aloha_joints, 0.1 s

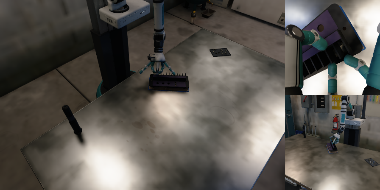R joints -4 47 128 -119 30 -9, 511 -82 66, 35 -42 -84, -54 64 -55, 42, tips 0 -27 132, 113 -37 129, 18 24 132, -17 23 133, -113 -36 129. Torso joints 755. Base. Camera 1113 -834 973, -46 46 -76, 72 70 -1
[-0.063, 0.815, 2.227, -2.069, 0.523, -0.155, 0.26, 0.000, -0.027, 0.132, 0.113, -0.037, 0.129, 0.018, 0.024, 0.132, -0.017, 0.023, 0.133, -0.113, -0.036, 0.129, 0.755, 0.000, 0.000, 0.000]

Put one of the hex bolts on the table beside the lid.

[-0.079, 0.780, 2.245, -2.022, 0.516, -0.190, 0.21, 0.000, -0.025, 0.133, 0.113, -0.037, 0.129, 0.015, 0.020, 0.132, -0.014, 0.020, 0.133, -0.113, -0.036, 0.129, 0.755, 0.000, 0.000, 0.000]
